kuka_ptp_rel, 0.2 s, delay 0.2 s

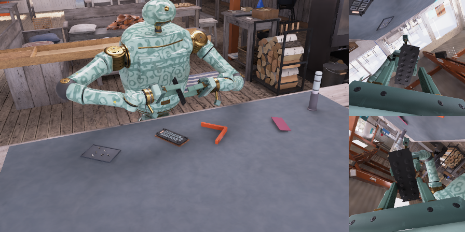R joints 86 65 -84 118 -15 43 24, 460 -92 991, 1 100 0, -71 0 -71, 47. L joints 55 30 -46 111 124 -47 -85, 478 -43 972, 0 -100 0, 71 0 70, 57. Torso joints 200. Base. Camera 1531 -666 1503, -78 41 -47, 49 87 -5

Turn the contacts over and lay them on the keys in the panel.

R: GRIP(43.7)
L: PTP_REL {A1 1.30, A2 -1.29, A3 -1.37, A4 -0.60, A5 -1.79, A6 0.48, A7 1.61}
L: GRIP(55.0)
